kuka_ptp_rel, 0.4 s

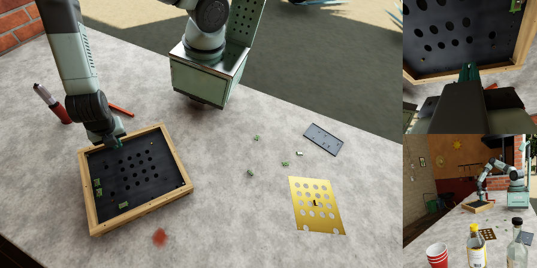R joints 41 59 40 108 -65 46 -12, 436 -139 79, -7 -10 -99, 80 -61 0, 6. Camera 604 231 644, -51 -19 -84, -44 89 6

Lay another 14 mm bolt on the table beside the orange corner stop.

PTP_REL {A1 -0.47, A2 0.74, A3 -0.77, A4 -0.22, A5 -0.68, A6 -0.67, A7 0.51}
GRIP(0.0)
